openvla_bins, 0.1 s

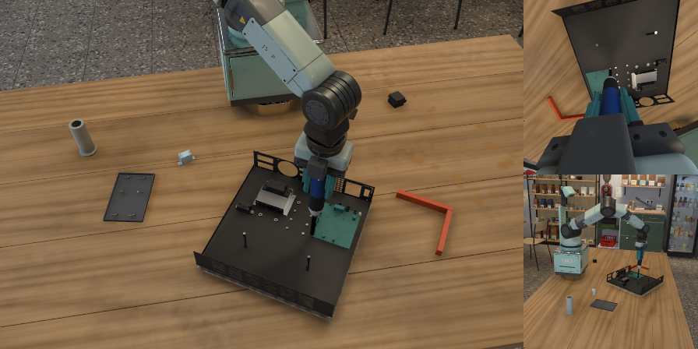R 112 24 886, 1 63 78, -92 -30 26, 33. Camera 892, -2 -64 -76

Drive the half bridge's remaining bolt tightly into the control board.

127 127 128 128 128 128 2
